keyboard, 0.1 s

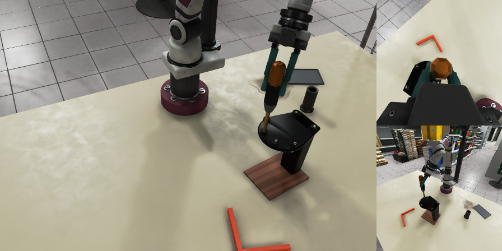R 207 529 677, -22 86 -45, -90 0 44, 30. Camera 871, 2 69 72, 100 -2 0

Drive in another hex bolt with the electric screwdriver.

> x30
